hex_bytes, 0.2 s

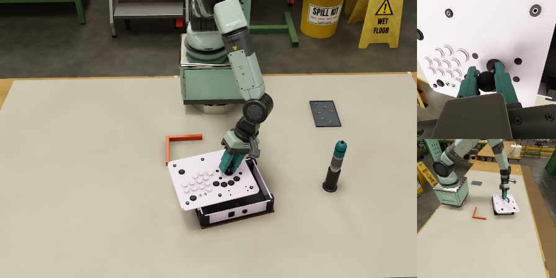R 57 1030 932, -35 92 -15, 84 39 37, 26. Camera 1168, 0 70 72, 100 0 0

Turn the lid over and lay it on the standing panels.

7E685883E800800800FF6
